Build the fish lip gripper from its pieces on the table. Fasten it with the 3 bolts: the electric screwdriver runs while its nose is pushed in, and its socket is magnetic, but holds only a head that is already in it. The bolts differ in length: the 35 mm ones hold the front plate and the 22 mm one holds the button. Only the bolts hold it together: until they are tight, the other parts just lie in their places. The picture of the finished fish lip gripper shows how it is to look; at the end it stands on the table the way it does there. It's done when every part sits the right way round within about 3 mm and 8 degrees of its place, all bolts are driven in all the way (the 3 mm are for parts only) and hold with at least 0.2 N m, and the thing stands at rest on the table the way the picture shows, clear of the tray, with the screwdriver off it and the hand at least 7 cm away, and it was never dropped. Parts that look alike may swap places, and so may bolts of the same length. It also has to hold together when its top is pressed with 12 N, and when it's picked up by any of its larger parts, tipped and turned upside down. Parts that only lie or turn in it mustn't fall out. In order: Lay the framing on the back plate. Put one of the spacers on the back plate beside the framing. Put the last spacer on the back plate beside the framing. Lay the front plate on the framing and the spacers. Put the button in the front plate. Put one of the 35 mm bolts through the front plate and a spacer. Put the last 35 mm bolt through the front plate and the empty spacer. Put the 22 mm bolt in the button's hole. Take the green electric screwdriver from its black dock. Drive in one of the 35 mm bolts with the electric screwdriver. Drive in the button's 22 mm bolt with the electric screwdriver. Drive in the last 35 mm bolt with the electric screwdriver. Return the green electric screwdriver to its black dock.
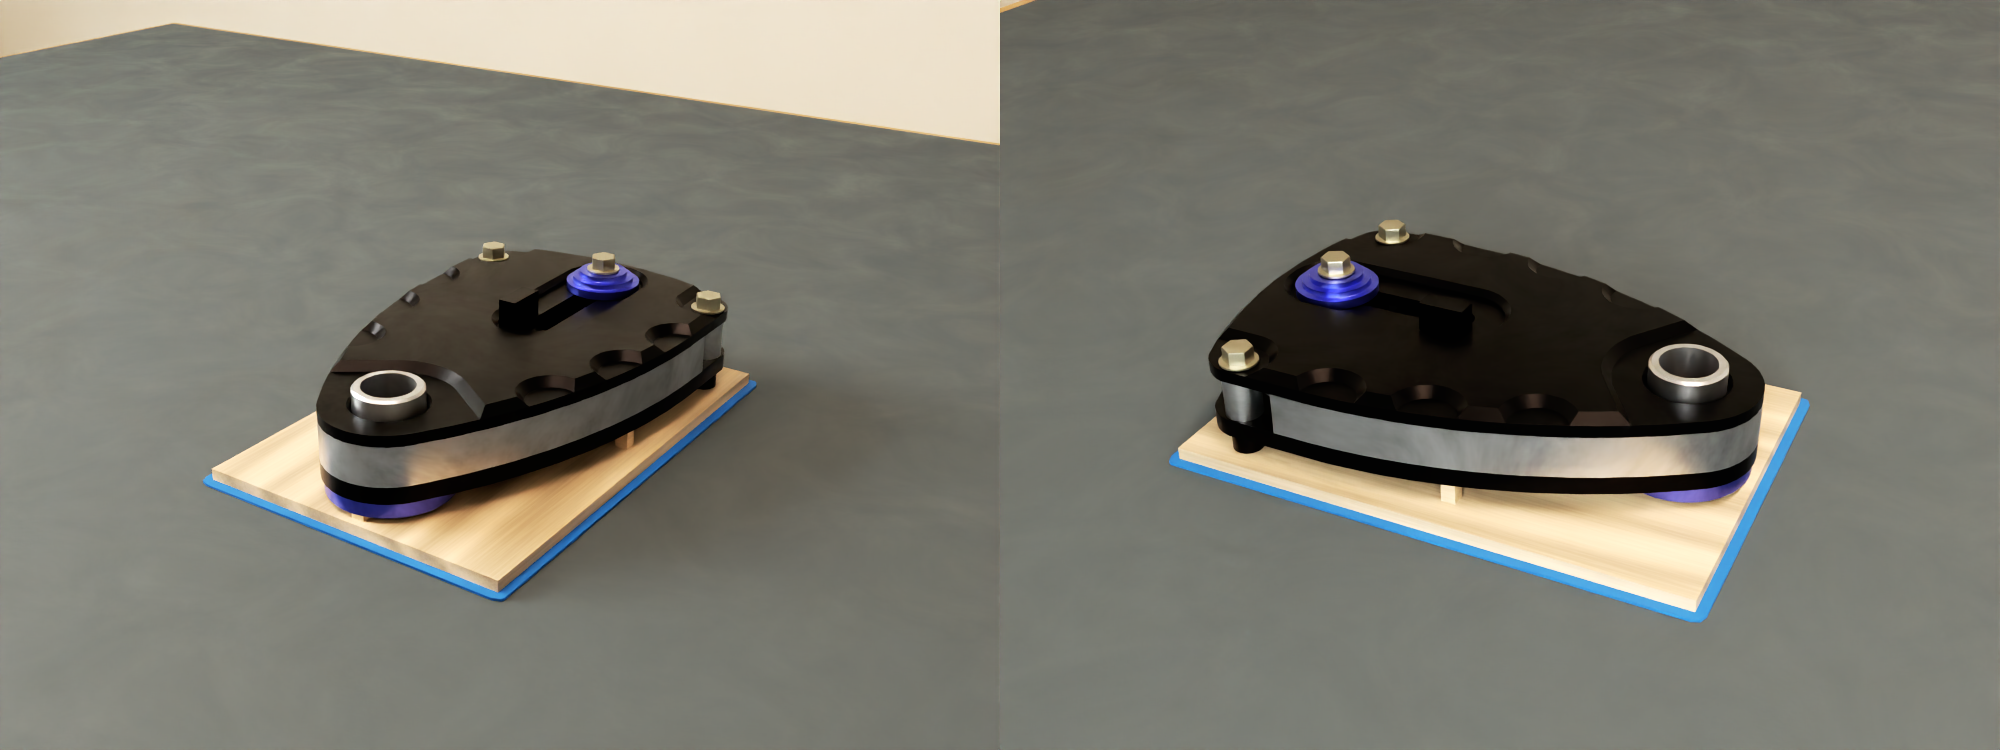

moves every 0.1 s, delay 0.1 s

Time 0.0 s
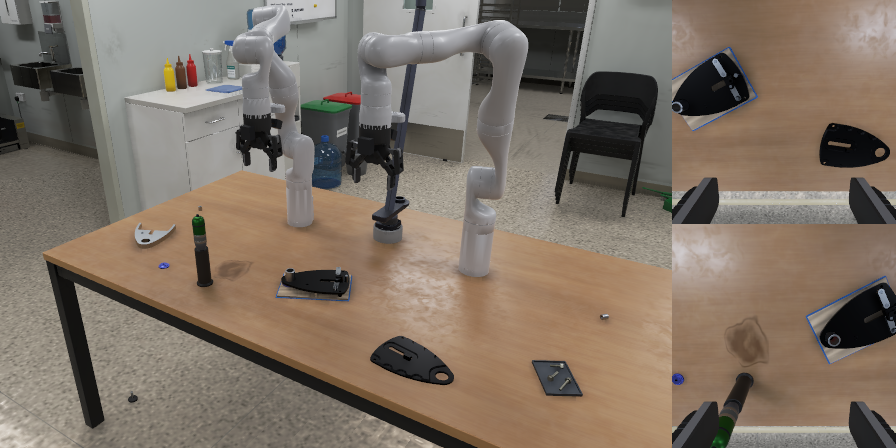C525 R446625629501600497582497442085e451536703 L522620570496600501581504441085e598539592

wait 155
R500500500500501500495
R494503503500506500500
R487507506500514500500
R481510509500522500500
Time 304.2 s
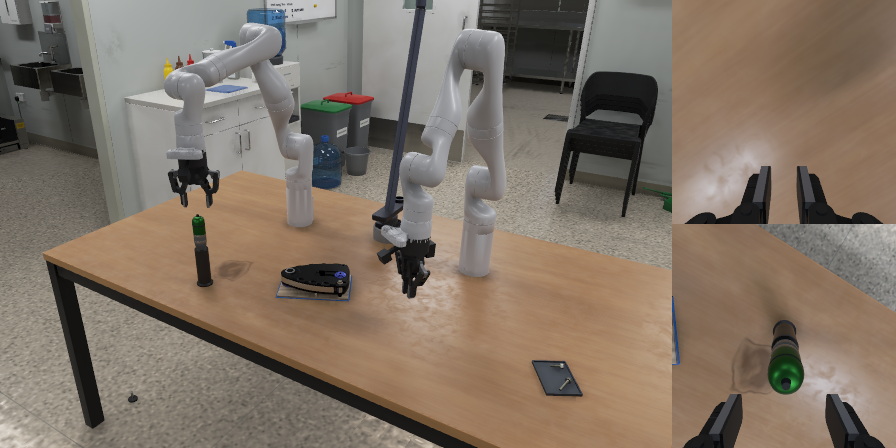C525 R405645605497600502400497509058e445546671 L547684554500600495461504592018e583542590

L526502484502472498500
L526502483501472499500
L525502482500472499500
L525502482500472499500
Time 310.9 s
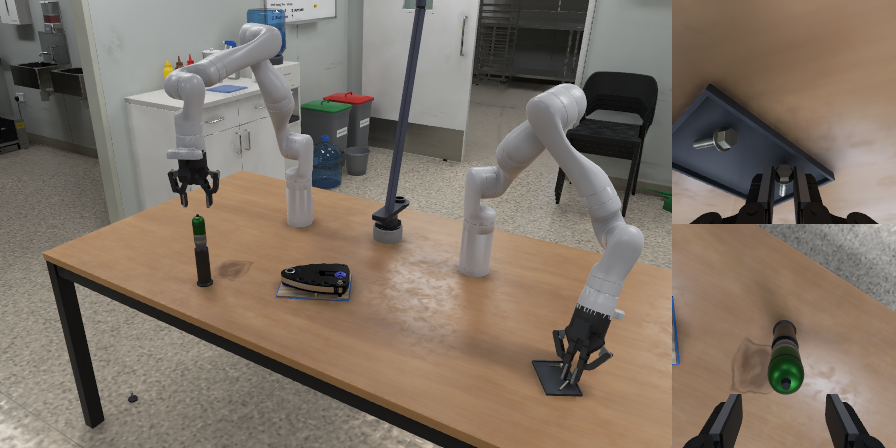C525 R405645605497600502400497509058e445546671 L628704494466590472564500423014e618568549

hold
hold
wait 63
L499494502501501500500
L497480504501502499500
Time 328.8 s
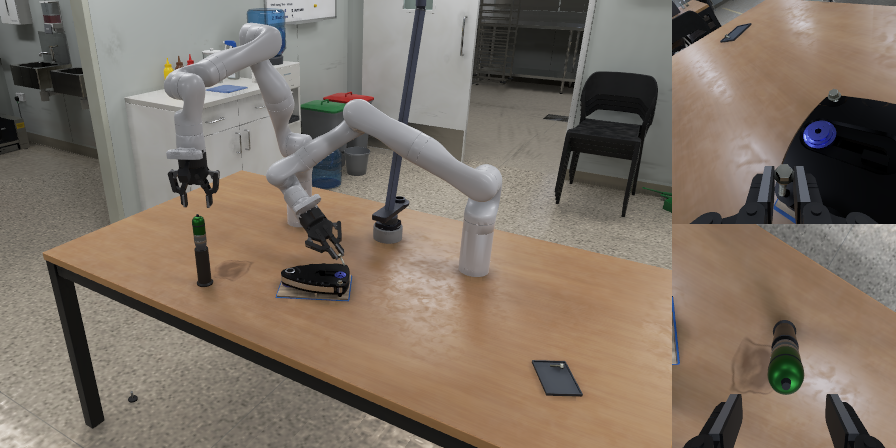C525 R405645605497600502400497509058e445546671 L500691616558551437419542459014e519601671

L502505499
L503506500
L503506500
L503507500
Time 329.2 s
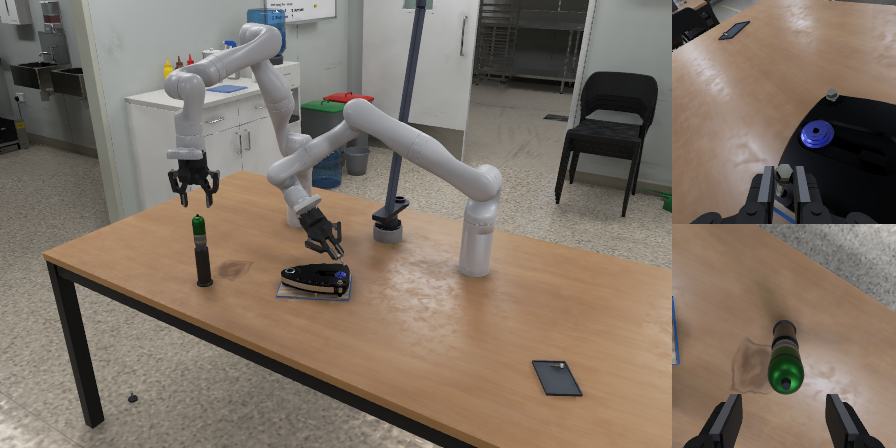C525 R405645605497600502400497509058e445546671 L500691616558551437419541459014e519601671

hold
L504506500
hold
hold
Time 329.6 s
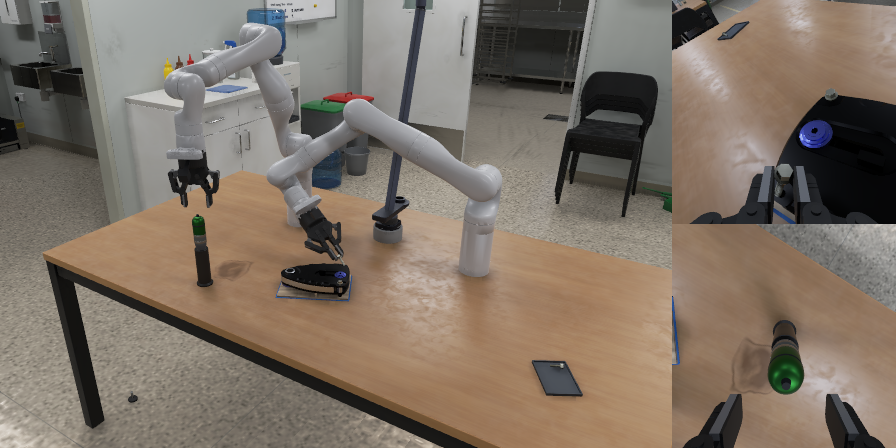C525 R405645605497600502400497509058e445546671 L500692616558551436418540459013e519601671

hold
L503504501
L502501501
L502500501
L501500500
L499500499500500501500
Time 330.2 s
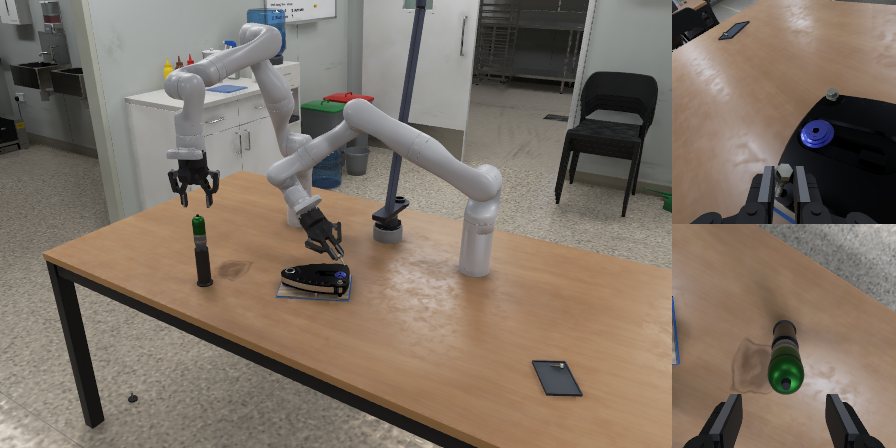C525 R405645605497600502400497509058e445546671 L500692616558551437419541459013e519601671

L498500499499500502500
L500500500498500504500
L502500501496500507500
L504500502495500510500
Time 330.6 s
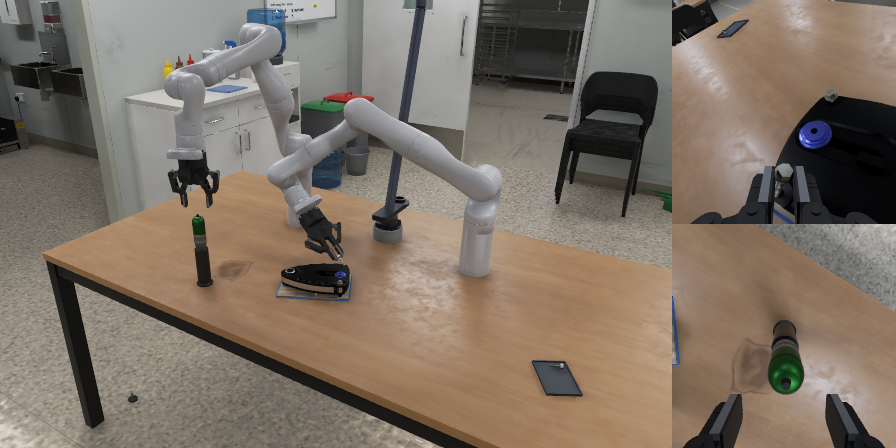C525 R405645605497600502400497509058e445546671 L500692616557552436418538458013e520600672

L505501503494501512500
L505501503494500512500
L506502503494500512500
L505503503495500511500
